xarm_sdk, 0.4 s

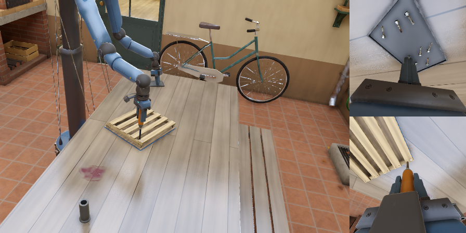R 538 -540 208, 0 0 -100, 72 -69 0, 30. L 469 282 18, 24 -11 -96, 44 90 0, 0. Base. Camera 837 -1807 1065, -8 84 -54, 98 16 12
right.set_servo_cartesian([538.3, -540.3, 207.5, -179.8, -0.1, 46.3])
right.set_gripper_position(271)
left.set_servo_cartesian([468.6, 281.7, 18.3, 179.8, 15.3, 153.8])
left.set_gripper_position(0)
base.move(0.0, 0.0, 0.0)

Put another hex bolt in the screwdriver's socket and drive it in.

right.set_servo_cartesian([538.5, -539.4, 206.6, -179.8, 0.0, 46.3])
right.set_gripper_position(7)
left.set_servo_cartesian([467.9, 282.0, 16.0, 179.9, 15.2, 153.8])
left.set_gripper_position(3)
base.move(0.0, 0.2, 0.0)
